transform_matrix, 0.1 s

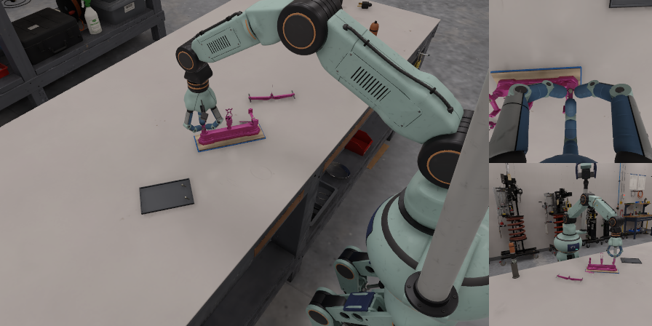R 611 47 90, 0 0 -100, 94 34 0, 14, tips 0 -15 132, 13 7 132, -13 8 132. Base. Camera -14 649 836, 42 -54 -73, -79 -61 -1
matrix: -0.344 0.939 -0.001 0.611 0.939 0.344 -0.004 0.047 -0.003 -0.002 -1.000 0.090; gripper: 0.014; thumb: 0.000 -0.015 0.132; index: 0.013 0.007 0.132; middle: -0.013 0.008 0.132
base: 0.000 0.000 0.000

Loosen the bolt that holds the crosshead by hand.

matrix: 0.050 0.999 0.002 0.612 0.999 -0.050 0.008 0.047 0.009 0.001 -1.000 0.089; middle: -0.012 0.007 0.132
